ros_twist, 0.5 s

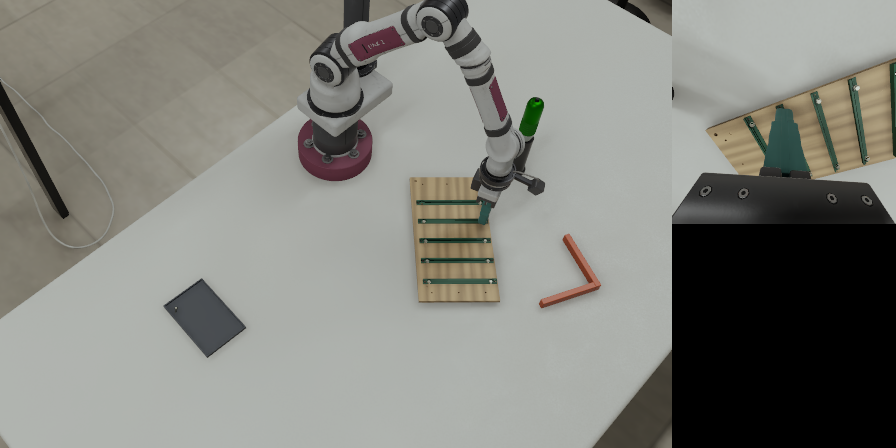R 368 79 33, 0 0 -100, 32 -95 0, 0. Camera 769 -769 1345, -39 39 -83, 71 71 0

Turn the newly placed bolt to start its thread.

twist: {linear: {x: 0.000, y: 0.000, z: 0.007}, angular: {x: 0.00, y: -0.01, z: 1.05}}
gripper: {position: 0.000}
